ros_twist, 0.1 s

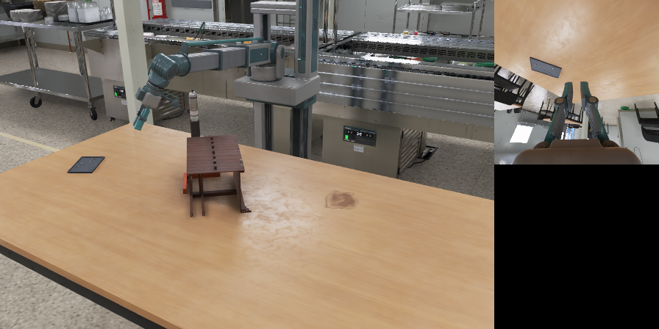R 988 37 204, 29 -40 -87, 60 78 -16, 13. Base. Camera 2161 1266 763, -76 -50 -40, -54 84 -3

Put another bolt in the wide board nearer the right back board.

twist: {linear: {x: 0.001, y: -0.165, z: -0.069}, angular: {x: 0.64, y: -0.33, z: -1.04}}
gripper: {position: 0.013}
cmd_vel: {linear: {x: 0.000, y: 0.000}, angular: {z: 0.00}}
